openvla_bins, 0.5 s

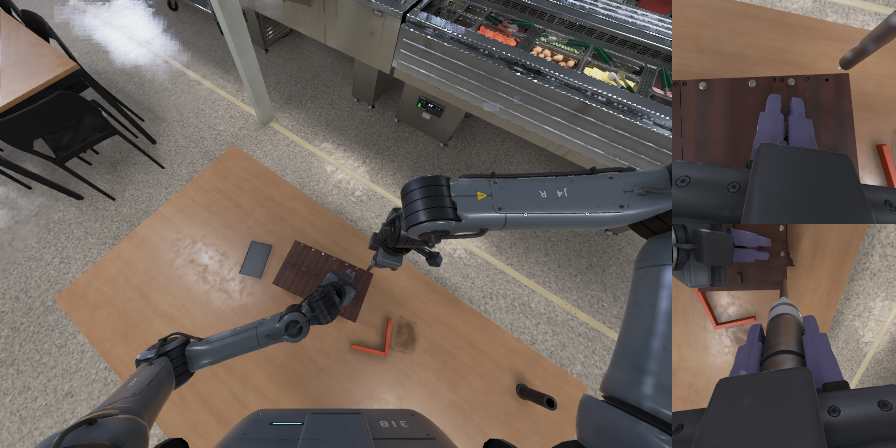R 116 86 591, -7 39 92, 26 -88 39, 34. L 46 172 755, 38 -18 91, 80 55 -22, 8. Base. Head 0 68. Camera 948, 0 -38 -93

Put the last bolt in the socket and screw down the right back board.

123 135 140 130 138 126 0 128 128 128 128 128 128 24 128 128 128 128 128
